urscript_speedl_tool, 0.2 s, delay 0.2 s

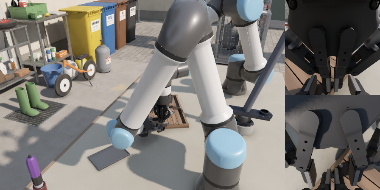R 80 642 954, -1 100 0, -68 -1 73, 5. L 69 646 943, 67 34 66, 70 0 -72, 54. Camera 1454, -1 47 88, 100 2 0

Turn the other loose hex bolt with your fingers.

speedl(in_tool([-0.001, 0.001, 0.000, 0.00, 0.00, 0.00]), a=5) # right
rq_move(255) # right
speedl(in_tool([0.000, -0.001, 0.000, 0.00, 0.00, 0.00]), a=5) # left
rq_move(93) # left
